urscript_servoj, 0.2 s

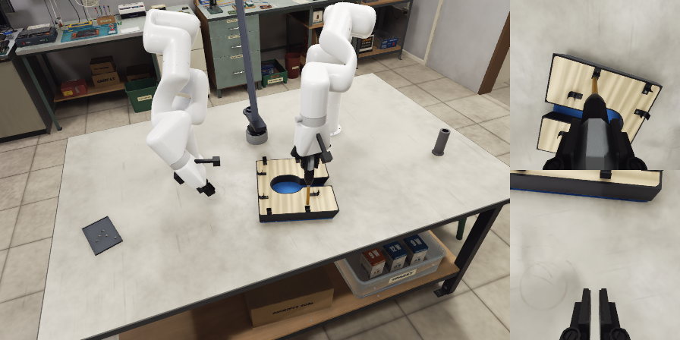R joints -43 -22 34 159 52 53 -128, 364 -300 105, 8 45 -89, 98 -19 0, 8. L joints 14 17 25 94 -7 70 40, 515 12 241, 0 -1 -100, 1 -100 1, 29. Camera 1276 -384 923, -74 21 -64, 32 95 -6
servoj([-0.7467, -0.3904, 0.5877, 2.7825, 0.9049, 0.9288, -2.2284]) # right
rq_move(232) # right
servoj([0.2401, 0.3025, 0.4276, 1.6479, -0.1245, 1.2201, 0.6986]) # left
rq_move(173) # left

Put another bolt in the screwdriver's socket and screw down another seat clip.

rq_move(229) # right
servoj([0.2413, 0.3027, 0.4281, 1.6587, -0.1240, 1.2095, 0.6981]) # left
rq_move(252) # left
